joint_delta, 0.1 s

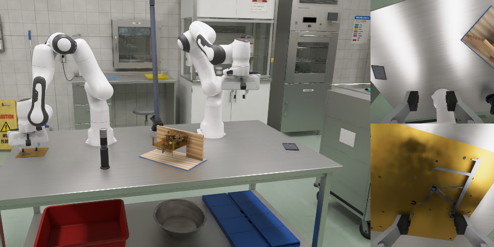R joints -69 22 -5 152 22 6 -105, 135 -752 15, 0 0 -100, 16 -99 0, 61. L joints -53 -31 50 135 25 68 -31, 499 341 349, 0 1 -100, -23 -97 -1, 38. Camera 2079 -364 663, -93 25 -26, 25 97 2

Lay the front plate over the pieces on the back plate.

R511485488505493510505490
